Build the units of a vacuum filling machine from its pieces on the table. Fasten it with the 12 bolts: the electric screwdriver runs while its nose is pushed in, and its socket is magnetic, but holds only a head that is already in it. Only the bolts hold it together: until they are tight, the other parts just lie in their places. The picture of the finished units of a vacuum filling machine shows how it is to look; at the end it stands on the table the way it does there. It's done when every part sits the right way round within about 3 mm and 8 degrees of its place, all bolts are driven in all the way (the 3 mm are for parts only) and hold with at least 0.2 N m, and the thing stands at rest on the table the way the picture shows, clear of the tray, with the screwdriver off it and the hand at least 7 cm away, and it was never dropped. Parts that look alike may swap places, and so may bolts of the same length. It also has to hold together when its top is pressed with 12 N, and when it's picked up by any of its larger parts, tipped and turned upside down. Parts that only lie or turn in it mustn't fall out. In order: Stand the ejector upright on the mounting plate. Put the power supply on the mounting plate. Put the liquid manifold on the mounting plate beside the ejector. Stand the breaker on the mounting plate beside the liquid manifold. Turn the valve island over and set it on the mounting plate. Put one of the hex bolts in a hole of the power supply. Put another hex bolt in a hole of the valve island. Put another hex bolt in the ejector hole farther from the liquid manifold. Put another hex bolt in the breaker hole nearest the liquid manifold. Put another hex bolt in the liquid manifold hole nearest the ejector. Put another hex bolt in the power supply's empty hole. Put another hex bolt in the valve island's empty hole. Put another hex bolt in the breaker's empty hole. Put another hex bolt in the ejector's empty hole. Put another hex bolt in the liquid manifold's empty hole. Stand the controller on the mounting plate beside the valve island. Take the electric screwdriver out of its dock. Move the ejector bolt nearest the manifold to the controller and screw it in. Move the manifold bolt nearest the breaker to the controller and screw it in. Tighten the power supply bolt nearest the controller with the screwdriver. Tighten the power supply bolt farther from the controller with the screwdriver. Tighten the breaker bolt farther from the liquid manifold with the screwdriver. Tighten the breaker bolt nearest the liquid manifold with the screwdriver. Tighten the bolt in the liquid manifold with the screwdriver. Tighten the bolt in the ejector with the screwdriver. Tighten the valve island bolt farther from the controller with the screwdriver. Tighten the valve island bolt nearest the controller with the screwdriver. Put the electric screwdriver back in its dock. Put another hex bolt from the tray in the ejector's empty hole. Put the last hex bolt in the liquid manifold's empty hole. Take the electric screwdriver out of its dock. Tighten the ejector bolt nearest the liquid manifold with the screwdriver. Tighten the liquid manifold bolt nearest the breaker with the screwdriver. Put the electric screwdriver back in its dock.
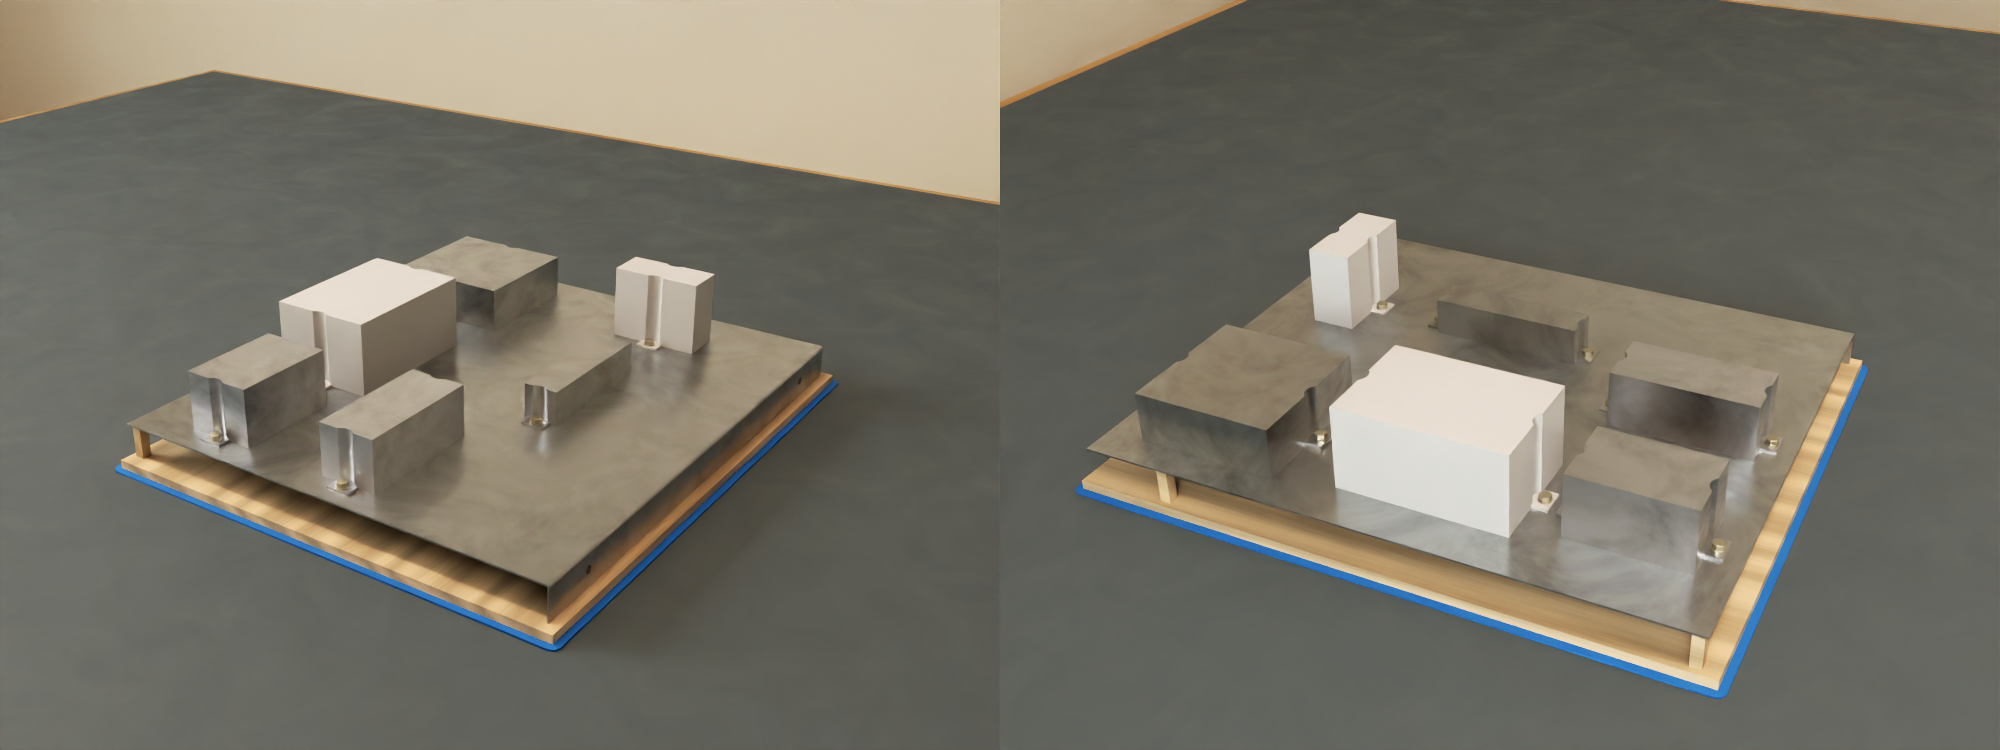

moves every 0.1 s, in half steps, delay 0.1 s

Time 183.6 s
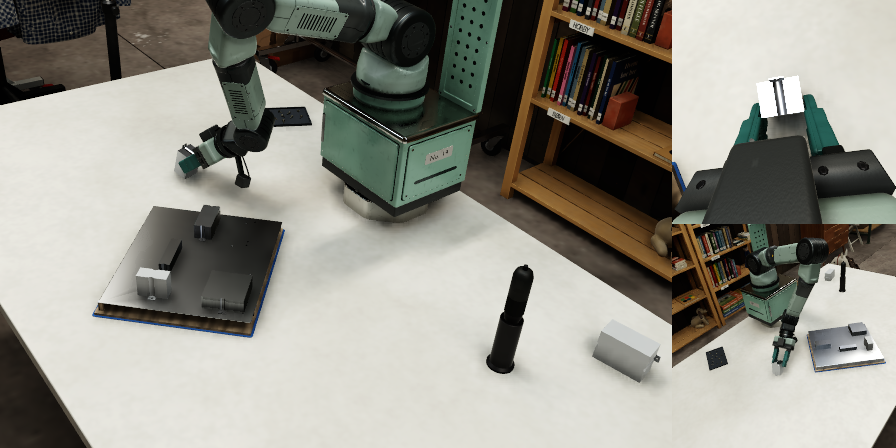C534 R434722627437564544557500582040e466608572

R500500500500500500490
R500500500500500500490
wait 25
R500492500
R500480500
R503462496498502498500
